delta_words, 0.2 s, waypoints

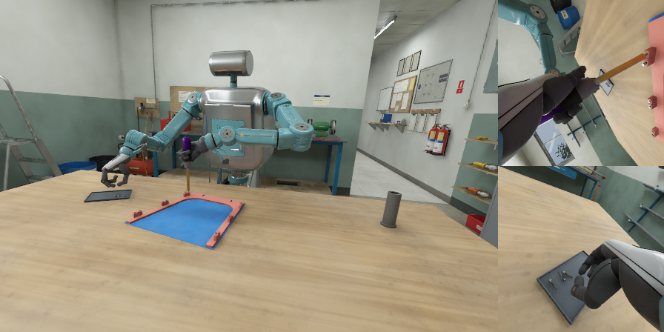R -515 321 854, 18 96 -23, -76 -2 -65, 0, tips 17 37 106, 19 57 108, 6 44 74. L -270 193 824, -65 38 -66, 69 -6 -72, 0, tips 66 -95 79, 21 -30 75, 5 -27 62. Base. Camera 353, 1 24 97, 100 -4 0

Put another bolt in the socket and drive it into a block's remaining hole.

R right 0t500500500i500500501m500500499 L right 1 down 6 tipaway 0 open 1t499500501i501500492m501495495
